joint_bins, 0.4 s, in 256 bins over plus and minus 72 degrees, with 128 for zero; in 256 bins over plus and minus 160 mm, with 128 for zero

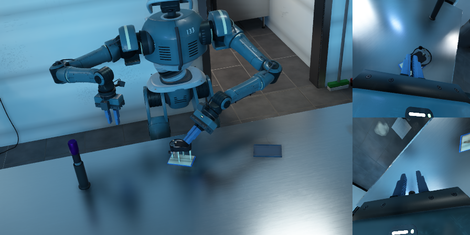R joints 65 75 -56 120 -91 101 -105, 372 -337 172, 0 0 -100, 52 85 0, 26. L joints 62 29 -77 96 -105 35 -11, 511 -57 105, 29 -78 -56, -94 -35 -1, 6. Torso joints 339. Base. Camera 1921 -257 1130, -84 10 -54, 18 98 -10

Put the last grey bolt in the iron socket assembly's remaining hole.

128 128 128 128 128 128 128 60 128 128 128 127 129 128 126 0 128 128 128 128
